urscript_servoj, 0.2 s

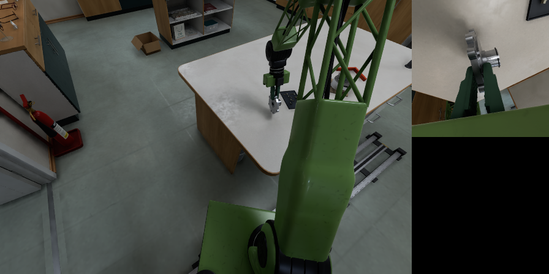R joints -2 39 110 -17 48 -5, 742 -28 96, -26 -21 -94, 36 -93 11, 12. Torso joints 574. Base. Head 10 55. Camera 11 207 724, 57 10 -82, 17 -98 0
servoj([-0.0348, 0.6889, 1.9245, -0.2890, 0.8359, -0.0888])
rq_move(227)
set_torso([0.574])
set_base([0.000, 0.000, 0.0000])
set_head([0.1737, 0.9588])

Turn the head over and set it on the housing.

servoj([-0.0760, 0.6747, 1.9728, -0.4810, 0.7687, 0.1388])
rq_move(254)
